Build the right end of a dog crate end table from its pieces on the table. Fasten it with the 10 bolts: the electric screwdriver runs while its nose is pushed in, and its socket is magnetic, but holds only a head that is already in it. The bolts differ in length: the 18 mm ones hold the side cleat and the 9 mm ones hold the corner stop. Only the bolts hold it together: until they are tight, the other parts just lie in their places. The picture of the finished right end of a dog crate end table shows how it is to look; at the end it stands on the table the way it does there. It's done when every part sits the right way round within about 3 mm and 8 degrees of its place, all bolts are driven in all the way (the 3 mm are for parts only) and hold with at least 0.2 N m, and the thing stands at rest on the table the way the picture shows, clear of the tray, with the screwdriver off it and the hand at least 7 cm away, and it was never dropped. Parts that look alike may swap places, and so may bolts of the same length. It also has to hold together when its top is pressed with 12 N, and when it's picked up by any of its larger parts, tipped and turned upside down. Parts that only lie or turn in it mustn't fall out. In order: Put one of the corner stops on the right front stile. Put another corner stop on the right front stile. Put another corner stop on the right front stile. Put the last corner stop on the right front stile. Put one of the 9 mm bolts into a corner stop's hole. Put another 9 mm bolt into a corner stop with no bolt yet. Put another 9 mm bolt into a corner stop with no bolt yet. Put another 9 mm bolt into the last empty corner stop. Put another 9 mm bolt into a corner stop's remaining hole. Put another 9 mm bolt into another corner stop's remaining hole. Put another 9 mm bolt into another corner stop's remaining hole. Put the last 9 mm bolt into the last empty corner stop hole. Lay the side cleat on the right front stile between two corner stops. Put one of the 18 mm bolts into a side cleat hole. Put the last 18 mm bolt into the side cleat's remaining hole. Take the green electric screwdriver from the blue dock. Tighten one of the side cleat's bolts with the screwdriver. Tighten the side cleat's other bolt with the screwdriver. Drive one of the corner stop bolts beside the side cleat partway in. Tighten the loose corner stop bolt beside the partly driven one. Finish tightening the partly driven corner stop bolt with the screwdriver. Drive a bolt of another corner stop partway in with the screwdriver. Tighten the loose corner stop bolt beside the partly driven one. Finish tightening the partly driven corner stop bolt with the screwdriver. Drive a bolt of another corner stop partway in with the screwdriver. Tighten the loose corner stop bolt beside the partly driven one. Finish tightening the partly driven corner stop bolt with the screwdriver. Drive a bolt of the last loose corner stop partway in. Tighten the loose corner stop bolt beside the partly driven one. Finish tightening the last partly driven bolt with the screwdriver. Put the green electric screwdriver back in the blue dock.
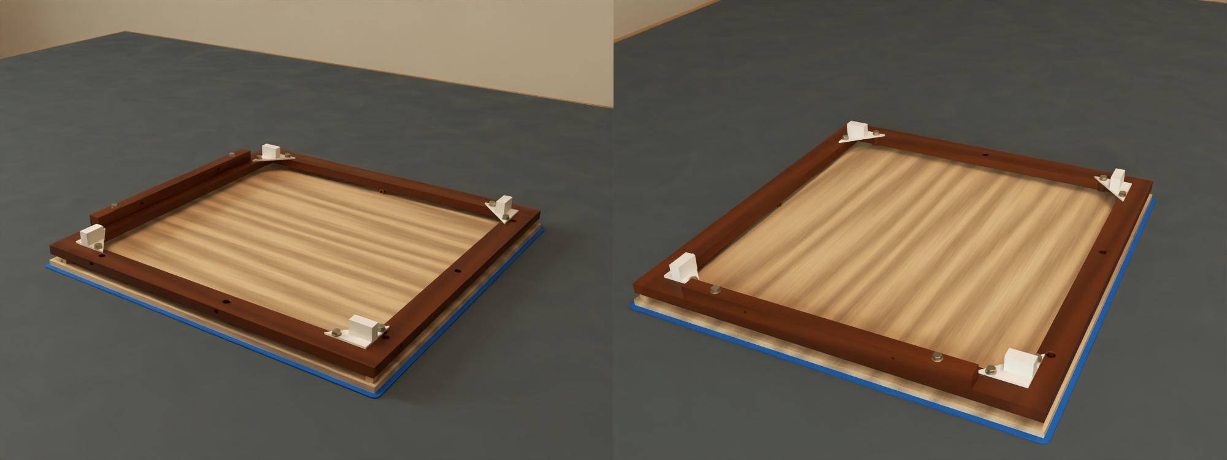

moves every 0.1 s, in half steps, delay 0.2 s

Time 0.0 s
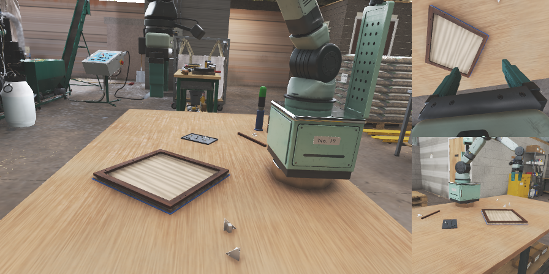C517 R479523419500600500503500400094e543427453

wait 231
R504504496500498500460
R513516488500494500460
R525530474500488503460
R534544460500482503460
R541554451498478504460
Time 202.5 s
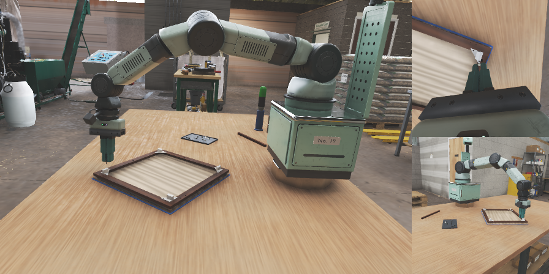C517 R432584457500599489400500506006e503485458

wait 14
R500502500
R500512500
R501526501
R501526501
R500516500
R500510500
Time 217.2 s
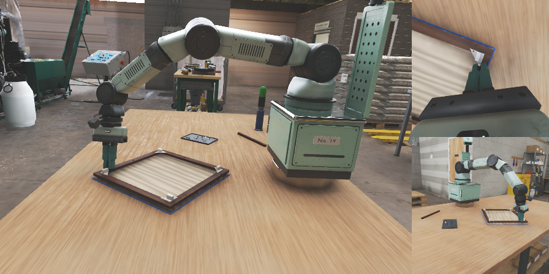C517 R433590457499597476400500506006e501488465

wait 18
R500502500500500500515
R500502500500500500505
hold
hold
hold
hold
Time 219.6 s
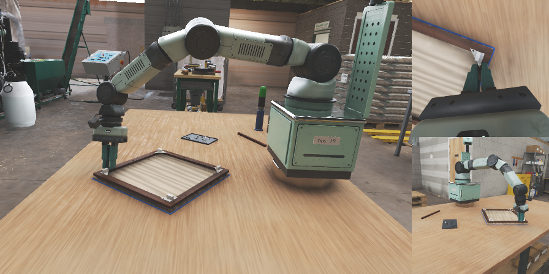C517 R433590457499597476400500506011e501488465

R500498500
R500490500
R499480501500500500505
R500472506
R500474506
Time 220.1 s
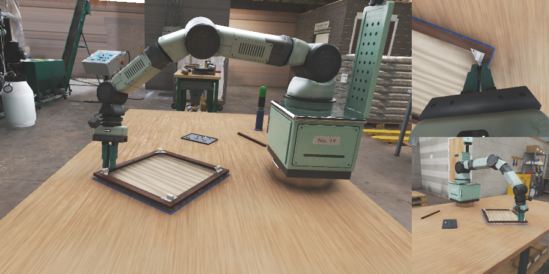C517 R433589457499597476400500506011e502487465

R500486503500500500497
hold
hold
hold
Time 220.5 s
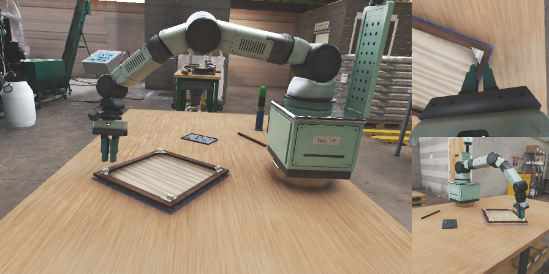C517 R433585458499597476400500506016e502484466

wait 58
R503498503
R508490509500494500500
R518484519503488500500
R533488535503478500500
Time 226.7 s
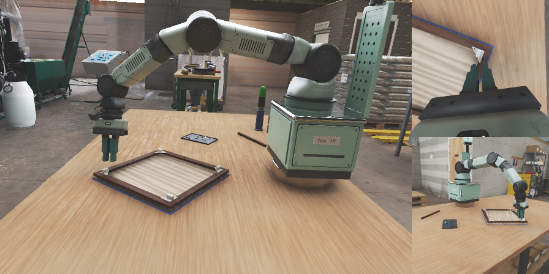C517 R433584459499597476400500506013e502483466

R544494550506470500500
R547498560506466500500
R549498561507466502500
R552498564508464500500
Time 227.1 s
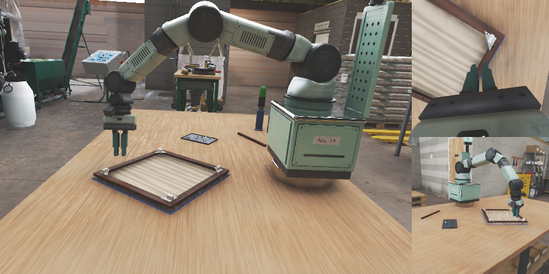C517 R441582467502598479401500487013e503476468

R552500564510464502500
R553502566511466503500
R554500570511466503500
R555498574514466506500
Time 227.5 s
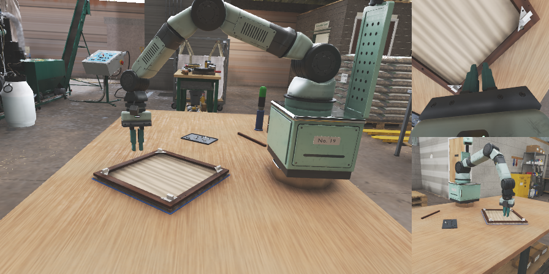C517 R452582481505599486408499462013e506468474

R557498578514466509500
R555498574515468510500
R554500575517470512500
R557498576519472515500
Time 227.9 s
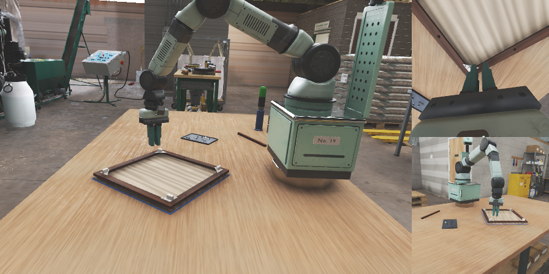C517 R464582498501600497420499439013e509460479

R558496577519474518500
R557496576518474519500
R555496577516474520500
R554496575516476520500
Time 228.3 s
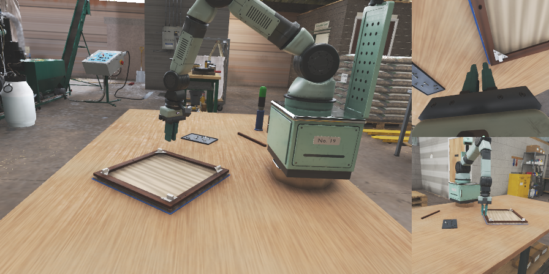C517 R476582514488599510435500424013e514451488

R555496577516478523500
R557494576517480527500
R554494573516484529500
R551496567515486530500
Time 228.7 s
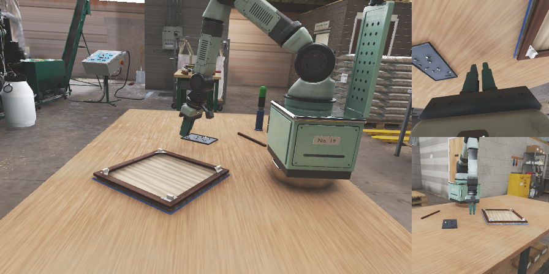C517 R488581531470593518450501414013e523447508

R551496567516486532500
R549494564514490533500
R547494563514492533500
R546492564514492533500
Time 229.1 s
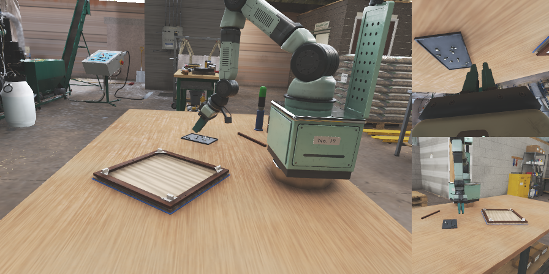C517 R500579546447581524459501409013e535449531

R545494562513492534500
R542502557512494533500e556558568
R535514547510494526500
R522532529507496516500
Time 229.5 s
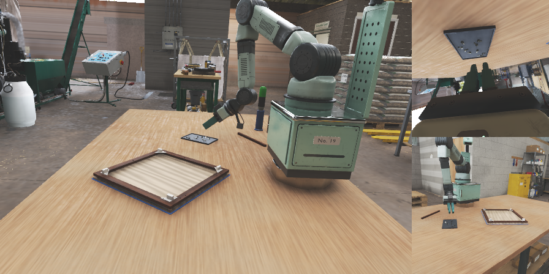C517 R510578559428563528464501407013e548458549

R508540512
R503526503501500501500
hold
hold
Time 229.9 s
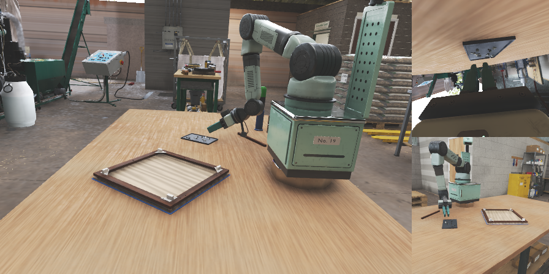C517 R513585565421555528467501406013e553471558

hold
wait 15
R499508501
R494526500
R494534500499500501500
